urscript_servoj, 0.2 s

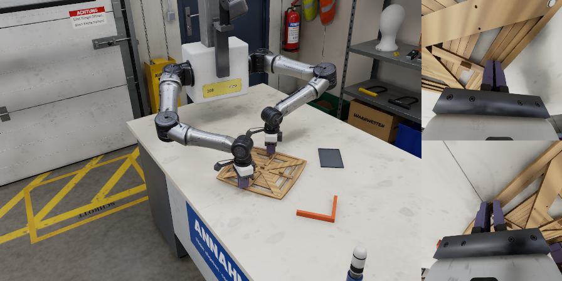R joints 76 23 -86 74 -102 86 -36, 616 -123 26, 0 0 -100, -100 5 0, 10. L joints 91 30 -110 113 83 -72 -37, 444 93 28, 0 0 -100, -86 51 0, 2. Torso joints 216. Base. Camera 1651 -568 896, -82 26 -51, 33 94 -6
servoj([1.3311, 0.4076, -1.4941, 1.2922, -1.7784, 1.4945, -0.6313]) # right
rq_move(228) # right
servoj([1.5865, 0.5199, -1.9230, 1.9663, 1.4446, -1.2512, -0.6451]) # left
rq_move(249) # left
set_torso([0.216])
set_base([0.000, 0.000, 0.0000])

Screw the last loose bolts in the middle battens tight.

servoj([1.3317, 0.4079, -1.4932, 1.2934, -1.7773, 1.4960, -0.6284]) # right
rq_move(239) # right
servoj([1.5831, 0.5206, -1.9253, 1.9648, 1.4423, -1.2482, -0.6498]) # left
rq_move(239) # left
set_base([0.000, 0.000, -0.0001])
